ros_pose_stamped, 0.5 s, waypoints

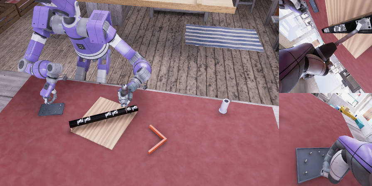R 472 -39 42, -1 2 -100, 92 -39 -2, 0, tips 18 39 106, 19 51 108, 7 45 65, -10 42 57. L 521 451 170, 96 19 -20, -15 97 17, 0, tips 36 -66 101, 19 -35 71, 5 -35 70, -10 -31 66. Base. Camera 1317 710 1082, -70 -15 -70, -21 98 -1
right_pose: {position: {x: 0.4725, y: -0.0388, z: 0.0424}, orientation: {x: -0.833, y: -0.553, z: 0.001, w: 0.011}}
right_gripper: {position: 0.0000}
right_thumb: {thumb_x: 0.0175, thumb_y: 0.0388, thumb_z: 0.1063}
right_index: {index_x: 0.0191, index_y: 0.0513, index_z: 0.1081}
right_middle: {middle_x: 0.0069, middle_y: 0.0445, middle_z: 0.0646}
right_ring: {ring_x: -0.0099, ring_y: 0.0422, ring_z: 0.0575}
left_pose: {position: {x: 0.5214, y: 0.4510, z: 0.1699}, orientation: {x: -0.009, y: 0.775, z: 0.114, w: 0.622}}
left_gripper: {position: 0.0000}
left_thumb: {thumb_x: 0.0362, thumb_y: -0.0657, thumb_z: 0.1010}
left_index: {index_x: 0.0194, index_y: -0.0355, index_z: 0.0714}
left_middle: {middle_x: 0.0054, middle_y: -0.0346, middle_z: 0.0701}
left_ring: {ring_x: -0.0095, ring_y: -0.0306, ring_z: 0.0662}
base: {forward: 0.0000, left: 0.0000, turn_left: 0.000}

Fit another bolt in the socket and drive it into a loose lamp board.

right_pose: {position: {x: 0.4728, y: -0.0385, z: 0.0422}, orientation: {x: -0.833, y: -0.552, z: 0.001, w: 0.011}}
right_thumb: {thumb_x: 0.0176, thumb_y: 0.0424, thumb_z: 0.1044}
right_index: {index_x: 0.0200, index_y: 0.0473, index_z: 0.1055}
right_middle: {middle_x: 0.0068, middle_y: 0.0446, middle_z: 0.0646}
right_ring: {ring_x: -0.0098, ring_y: 0.0423, ring_z: 0.0574}
left_pose: {position: {x: 0.5223, y: 0.4513, z: 0.1675}, orientation: {x: -0.008, y: 0.770, z: 0.115, w: 0.627}}
left_thumb: {thumb_x: 0.0332, thumb_y: -0.0727, thumb_z: 0.0980}
left_index: {index_x: 0.0224, index_y: -0.0425, index_z: 0.0544}
left_middle: {middle_x: 0.0063, middle_y: -0.0426, middle_z: 0.0564}
left_ring: {ring_x: -0.0109, ring_y: -0.0426, ring_z: 0.0502}
